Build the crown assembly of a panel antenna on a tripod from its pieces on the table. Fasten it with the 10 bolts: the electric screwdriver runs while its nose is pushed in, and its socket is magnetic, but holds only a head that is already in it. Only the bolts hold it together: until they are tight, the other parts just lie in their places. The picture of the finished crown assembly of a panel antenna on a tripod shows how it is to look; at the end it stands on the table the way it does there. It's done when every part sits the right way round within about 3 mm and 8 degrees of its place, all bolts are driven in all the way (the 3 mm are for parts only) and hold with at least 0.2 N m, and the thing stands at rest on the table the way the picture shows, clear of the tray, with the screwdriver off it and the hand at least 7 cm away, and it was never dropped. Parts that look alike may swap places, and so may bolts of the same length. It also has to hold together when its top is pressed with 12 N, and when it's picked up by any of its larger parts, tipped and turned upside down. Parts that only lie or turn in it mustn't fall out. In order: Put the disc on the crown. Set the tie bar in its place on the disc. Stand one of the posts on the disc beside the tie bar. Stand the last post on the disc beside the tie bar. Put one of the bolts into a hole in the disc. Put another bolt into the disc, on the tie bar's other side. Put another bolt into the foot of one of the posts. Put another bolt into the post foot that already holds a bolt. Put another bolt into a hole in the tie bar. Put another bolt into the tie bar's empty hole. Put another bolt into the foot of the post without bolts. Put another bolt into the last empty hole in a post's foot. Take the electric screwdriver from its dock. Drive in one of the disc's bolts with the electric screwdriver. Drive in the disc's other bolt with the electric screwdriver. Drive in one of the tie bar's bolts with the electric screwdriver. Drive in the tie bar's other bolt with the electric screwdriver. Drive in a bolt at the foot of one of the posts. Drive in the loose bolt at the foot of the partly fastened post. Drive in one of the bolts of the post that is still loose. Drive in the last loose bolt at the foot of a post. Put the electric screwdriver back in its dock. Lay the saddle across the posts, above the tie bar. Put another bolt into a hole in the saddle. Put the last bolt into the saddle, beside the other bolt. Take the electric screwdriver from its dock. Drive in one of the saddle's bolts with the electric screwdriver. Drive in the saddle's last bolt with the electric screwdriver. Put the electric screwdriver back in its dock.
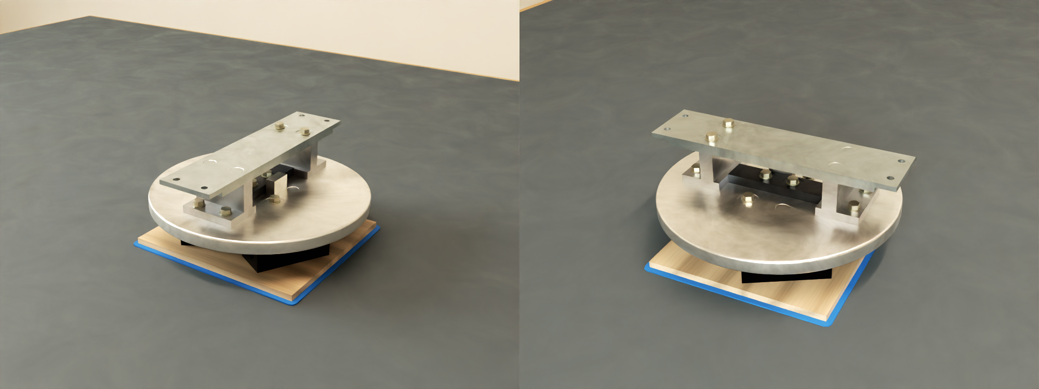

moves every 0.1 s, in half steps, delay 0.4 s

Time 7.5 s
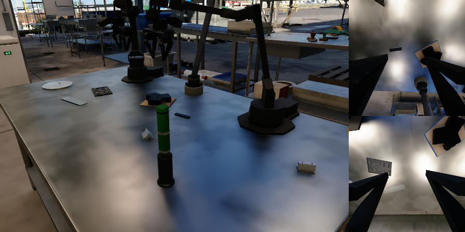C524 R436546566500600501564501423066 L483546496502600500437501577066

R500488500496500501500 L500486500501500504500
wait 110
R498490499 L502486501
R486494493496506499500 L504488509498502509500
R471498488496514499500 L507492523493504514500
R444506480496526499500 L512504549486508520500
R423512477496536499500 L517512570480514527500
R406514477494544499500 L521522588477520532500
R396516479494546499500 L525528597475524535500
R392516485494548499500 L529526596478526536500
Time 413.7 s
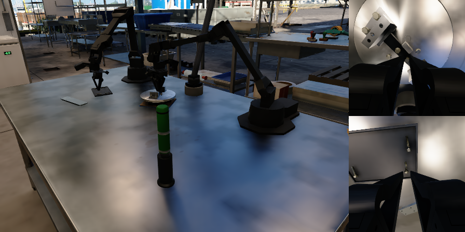C524 R393601578493600493542497409012 L478594545503600497455504589008

R496490493501456504500
R496490493501454504500
R496490493500452502500
R498490492499454502500
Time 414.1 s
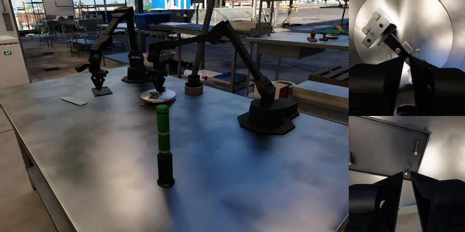C524 R394601578495600494565499424012 L478594545503600497455504589008

R496490493499454502500
R496490493499456502500
R496490493499454504500
R497490495500456502500
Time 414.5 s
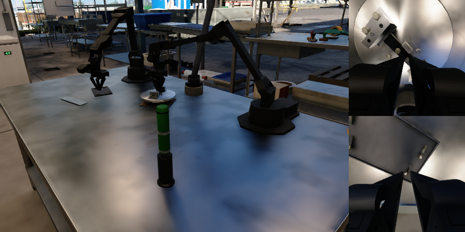C524 R394601578495600495584501445012 L478594545503600497455504589008

R497490495500454502500
R497490495500454502500
R496490493499454502500
R496490493499456502500
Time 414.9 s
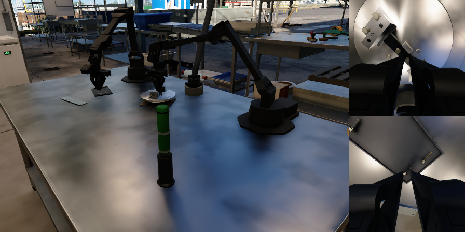C524 R394601578496600494595502470012 L478594545503600497455504589008

R496490493499456502500
R496490493499456502500
R496490493499454502500
R496490493499454502500
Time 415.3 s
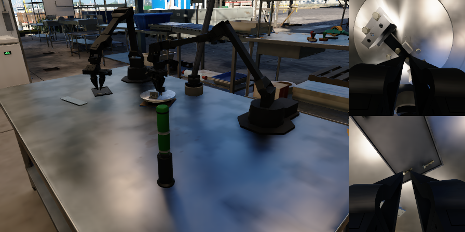C524 R395601579497600495600503498012 L478594545503600497455504589008

R496490493499454502500
R494490493499456502500
R494488493499456502500
R494488493499456502500
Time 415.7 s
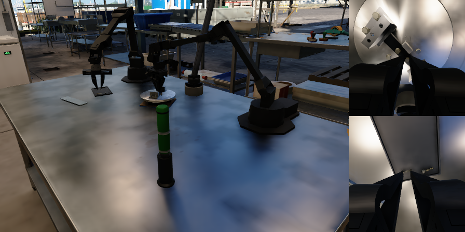C524 R395601579498600495597503525012 L478594545503600497455504589008

R496490493499454502500
R496490493499454502500
R496490493499454502500
R496490493498454500500
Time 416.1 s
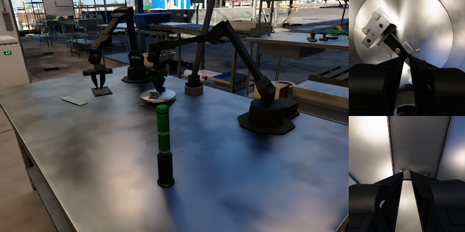C524 R395601579499600496586503550012 L478594545503600497455504589008

R496490493496454501500
R497490495496456501500
R497490495497456503500
R499490494499456502500
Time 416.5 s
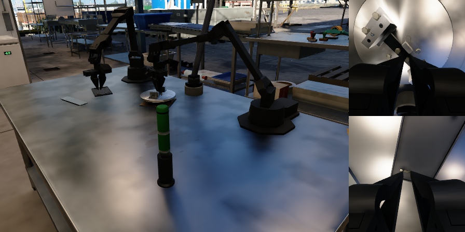C524 R395601579499600496569503572012 L478594545503600497455504589008

R499490494499454502500
R499490494499454502500
R498490492496454501500
R498490492496454501500
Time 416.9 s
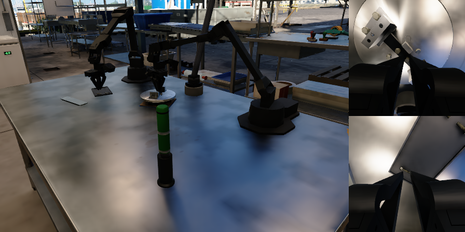C524 R395601579500600496547503588012 L478594545503600497455504589008

R498490492496454501500
R497490495497454503500
R497490495497454503500
R497490495496454501500
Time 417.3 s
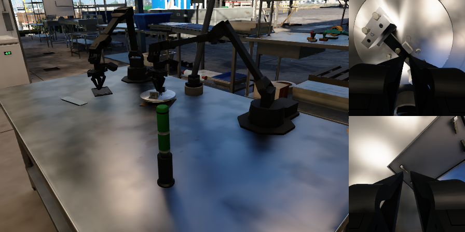C524 R396601579501600497521503598012 L478594545503600497455504589008

R497488495498454500500
R497488495498456500500
R497488495496458501500
R496490493496462501500
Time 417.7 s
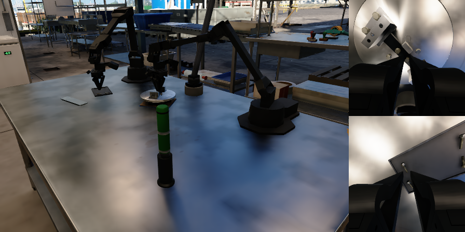C524 R396601579502600497493504600012 L478594545503600497455504589008

R496490493496474501500
hold
hold
hold
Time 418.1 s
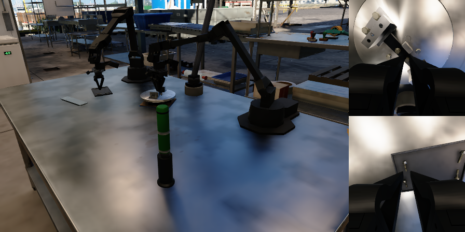C524 R397600580503600497467504594012 L478594545503600497455504589008

hold
hold
hold
hold
hold
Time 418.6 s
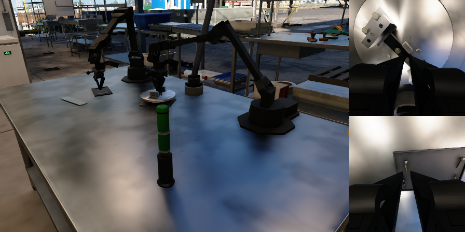C524 R397600580504600497459504591012 L478594545503600497455504589008

hold
hold
hold
hold
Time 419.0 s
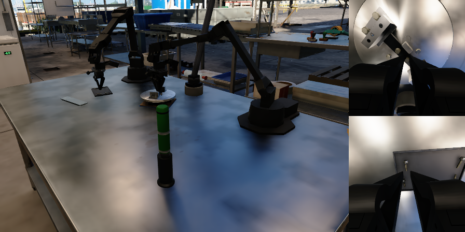C524 R397600580504600497459504591012 L478594545503600497455504589008

hold
hold
hold
hold
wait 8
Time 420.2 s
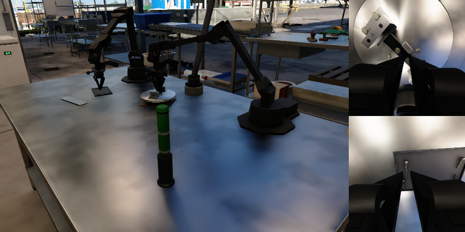C524 R397600580504600497459504591012 L478594545503600497455504589008

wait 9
R494492493
R495502495
R495514495499504502500
R493524496
R493530497
R496528499500502502500
R496524499
R498516499
hold
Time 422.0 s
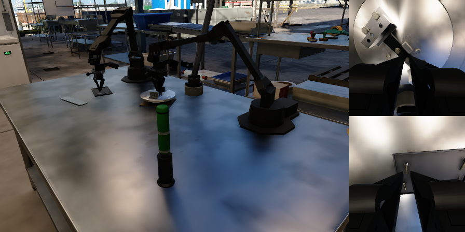C524 R396603579503600497460504592012 L478594545503600497455504589008

hold
hold
hold
hold
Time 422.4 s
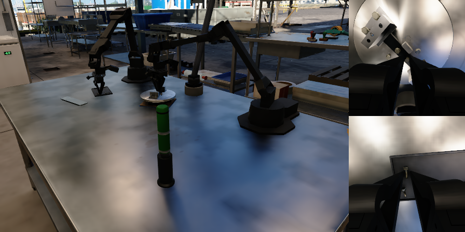C524 R396607579503600498461503592012 L478594545503600497455504589008

hold
R500498498498500500488
hold
hold
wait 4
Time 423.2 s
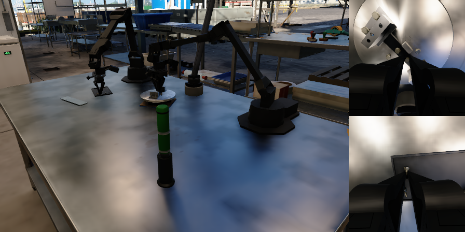C524 R396607579503600497460504592003 L478594545503600497455504589008

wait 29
L494486501503500503514
L494486501503500503505
L494484501
R495480497496500501500 L495464503503500505500
R495458489495500503500 L493436504504500509500
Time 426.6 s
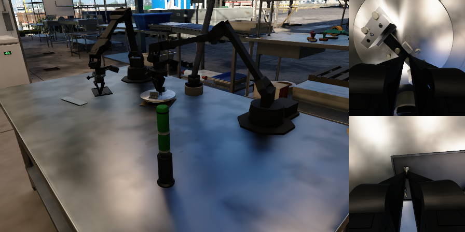C524 R396607579503600497460504592003 L478594545503600497455504589008

R497442480494510499500 L485412495
R502434467491522496500 L474394486
R509450459494534491500 L459394465504502509500
R515470457495540489500 L444406439504502507504
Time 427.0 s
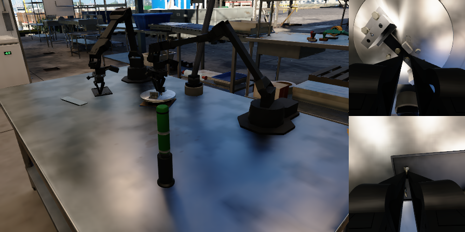C524 R396607579503600497460504592003 L478594545503600497455504589013

R517484457499544486500 L435410419502502508500
R518492457500544484500 L435412407
R520490456500544484500 L442414403499500506500
R520486454498544484500 L450414403499502504500
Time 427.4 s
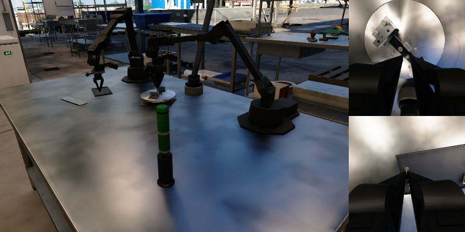C524 R397602577506600497470505595003 L476587543503600496456505590013

R522486454498544484500 L459418407
R520486454500542484500 L467422413501502504500
R520486454502542483500 L475434428501502506500
R520484454502542483500 L483446446
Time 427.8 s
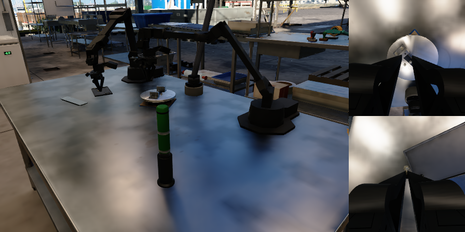C524 R400601571513599495497505600003 L467575529502600497458504590017

R522484454504542483500 L491462469
R524482453504542481500
R526482455504542481500
R526482455506542480500
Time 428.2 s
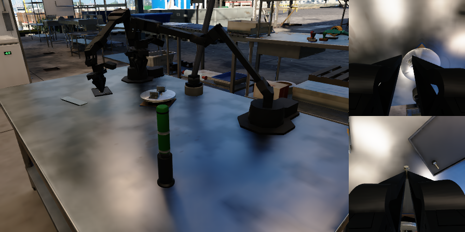C524 R403600565521598493523502597003 L461565515501600496459504591017

R524482453506542480500
R524482453508540480500
R524480453508540480500
R526478455508540480500
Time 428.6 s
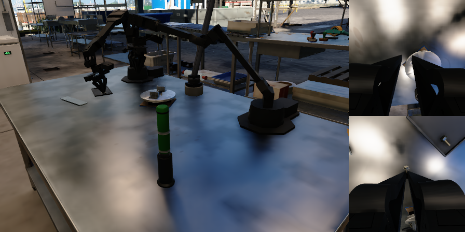C524 R407599559529595491546494588003 L460562511501600496459504591017

R526478455509538477500
R526478453509538477500
R526478453511538477500
R526476453511538477500
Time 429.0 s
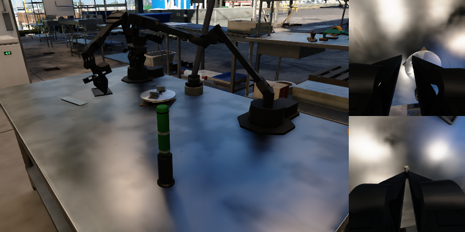C524 R411598553537592488565483574003 L460562511501600496459504591017

R528476454513536476500
R529474456513536476500
R529474456515536476500
R529472456515534476500
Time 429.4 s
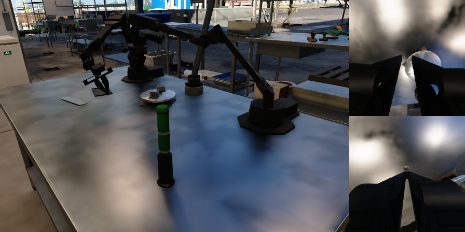C524 R415596547546588486578469555003 L460562511501600496459504591017

R529472456514534474500
R527472457516532474500
R527472459516532474500
R529470458518532473500
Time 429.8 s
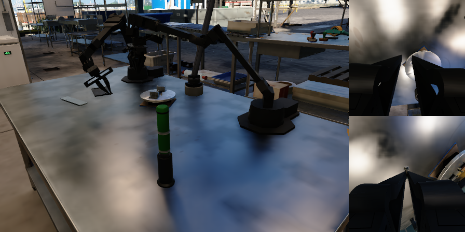C524 R419595542553583484582453533003 L460562511501600496459504591017

R530468460518530473500
R532468460520528473500
R530468460520528473500
R530466462520528473500
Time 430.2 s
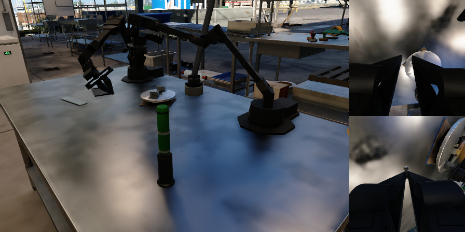C524 R424593536562577482579439510003 L460562511501600496459504591017

R528464463522526472500
R529464464522524472500
R529464464524524472500
R529464466524522472500
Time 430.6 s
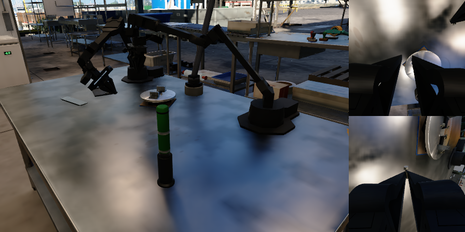C524 R428590531569569480568428486003 L460562511501600496459504591017

R529462466524522472500
R529462468524520472500
R529462468526520471500
R529462468528518471500
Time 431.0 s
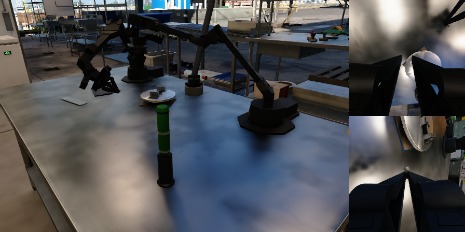C524 R432587526576561479552423464003 L460562511501600496459504591017

R528460471528516471500
R526458471528514471500
R527458473528514471500
R527458475528512471500
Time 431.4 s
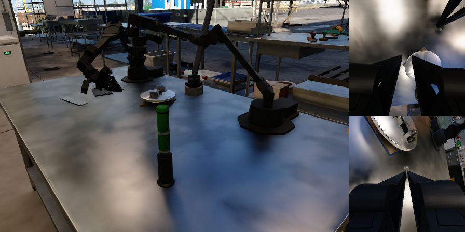C524 R437584522583552479534424444003 L460562511501600496459504591017

R527458477528512471500
R526458479530510470500
R526456479530508470500
R524456482532506470500
